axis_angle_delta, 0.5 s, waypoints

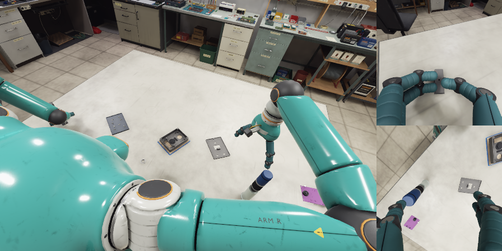R 381 -421 1053, 0 0 -100, 64 76 0, 126, tips 0 -75 146, 12 74 147, -12 74 147. L 328 555 790, 34 66 -67, 89 -46 0, 6, tips 0 12 127, 12 -11 129, -12 -11 129. Base. Camera -34 -304 1530, 64 20 -74, 38 -92 8

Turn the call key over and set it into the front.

right position: 0.0 0.0 0.0; thumb: 0.0 0.0 0.0; index: 0.0 0.0 0.0; middle: 0.0 0.0 0.0
left position: 0.1 0.0 -0.3; rotation: 0.40 0.59 -0.70 3.6; gripper: 0.0; thumb: 0.0 -0.2 0.0; index: 0.0 0.3 0.0; middle: 0.0 0.3 0.0
base: 0.0 0.0 0.0
